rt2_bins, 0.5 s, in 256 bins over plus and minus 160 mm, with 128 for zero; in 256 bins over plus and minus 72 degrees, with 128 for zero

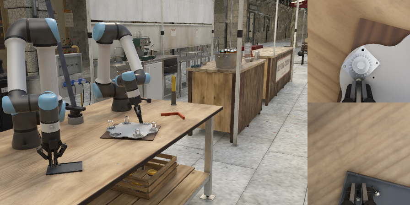R 404 -553 30, -8 5 -100, 53 85 0, 7. L 424 120 51, 19 13 -97, 57 -82 0, 6. Camera 1423 -1412 576, -49 84 -23, 86 50 -2

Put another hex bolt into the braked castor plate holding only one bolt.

0 127 128 127 128 128 128 254 128 128 128 128 128 128 255
